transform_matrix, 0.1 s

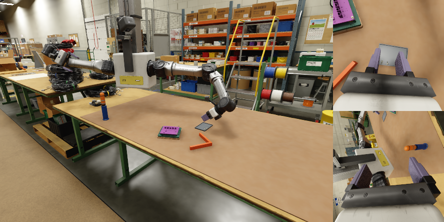R 365 -280 425, -20 84 -50, 44 -38 -82, 92. L 281 619 86, -28 -71 -65, -92 38 -1, 39. Base. Camera 1393 707 537, -89 -29 -35, -30 96 -2
right matrix: 0.876 0.439 -0.201 0.365 0.382 -0.376 0.844 -0.280 0.295 -0.816 -0.497 0.425; gripper: 0.092
left matrix: -0.258 -0.924 -0.283 0.281 -0.593 0.382 -0.709 0.619 0.763 -0.015 -0.646 0.086; gripper: 0.039
base: 0.000 0.000 0.000

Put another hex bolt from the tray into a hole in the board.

left matrix: -0.167 -0.962 -0.218 0.279 -0.563 0.275 -0.779 0.626 0.809 -0.007 -0.588 0.077
